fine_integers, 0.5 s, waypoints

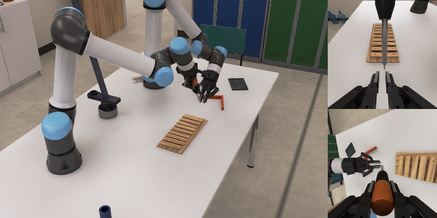R 432 119 230, 2 52 -85, -2 -85 -52, 33. L 440 250 80, -2 -76 -65, -100 3 0, 14. Camera 1014 -1300 1013, -40 76 -52, 89 45 -2
43232,11911,23036,-25904,391,-229,3325,44024,24991,7959,16821,-17226,7718,1400

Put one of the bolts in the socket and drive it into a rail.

40063,13079,23586,-30281,424,-179,1469,43413,19090,5389,16956,-17231,7719,900
